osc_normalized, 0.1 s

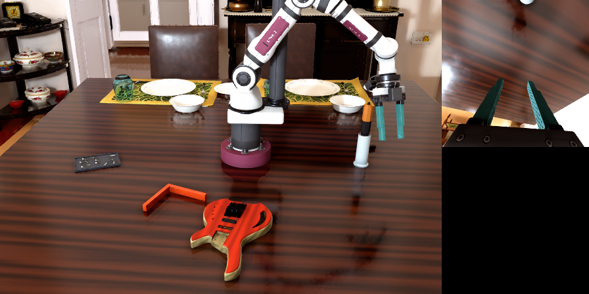R 184 419 929, 36 10 -93, -30 95 -1, 49. Camera 1430 4 1467, -90 -6 -42, -6 100 -1

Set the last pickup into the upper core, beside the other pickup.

[-0.122, 0.068, -0.007, 0.006, -0.004, 0.009, -0.23]
